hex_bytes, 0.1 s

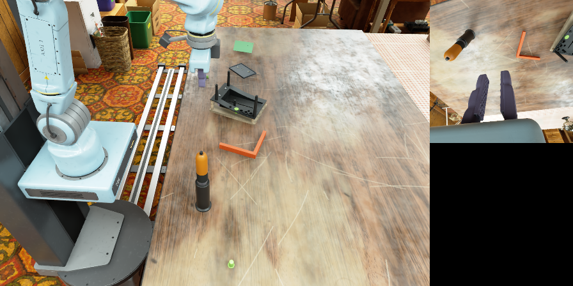R -29 406 669, 0 100 0, 6 0 100, 19. Base. Camera 1508, 0 69 72, 100 0 0

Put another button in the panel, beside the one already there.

800800800800800800BB580173B800
